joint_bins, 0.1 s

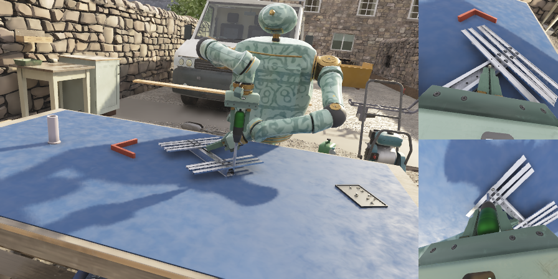R joints 111 1 -107 56 -102 98 4, 596 -7 178, 0 0 -100, 31 -95 0, 34. L joints 72 15 -93 83 -88 25 -47, 484 -139 45, 7 -87 -50, -100 -7 -1, 2. Torso joints 257. Base. Camera 1591 231 457, -90 -31 -31, -35 93 9

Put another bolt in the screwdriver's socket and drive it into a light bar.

129 128 128 128 128 129 128 57 128 128 128 128 128 128 128 0 128 128 128 128
